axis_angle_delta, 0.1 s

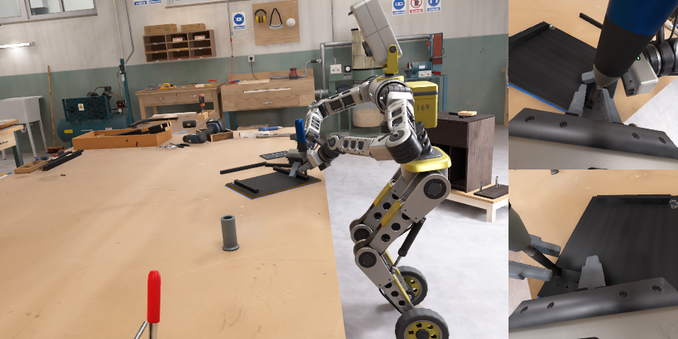R 435 131 23, 36 73 -58, 90 -44 1, 0. L 384 159 59, 63 -56 -54, -62 -78 9, 26. Base. Camera 317 1846 521, 15 -95 -26, -99 -13 -8

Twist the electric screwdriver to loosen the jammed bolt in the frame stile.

right position: -0.1 -0.4 -2.0; rotation: -0.83 0.52 -0.20 2.8
left position: 0.1 0.1 -0.2; rotation: 0.76 -0.44 -0.47 0.2
base: 0.0 0.0 0.0
